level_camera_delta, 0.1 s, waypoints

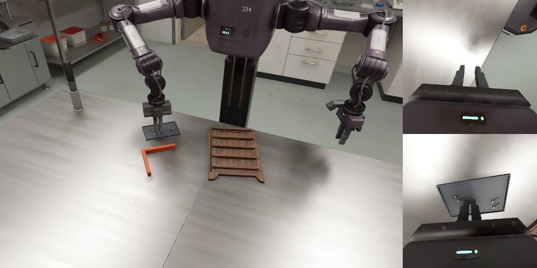R -151 714 968, 3 99 -13, 96 1 27, 6. L 558 642 850, 0 100 -1, 3 1 100, 24. Base. Camera 1490, 3 60 80, 100 -4 0

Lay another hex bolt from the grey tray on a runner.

R500498501500499500494 L500500500500500500500 B500501500
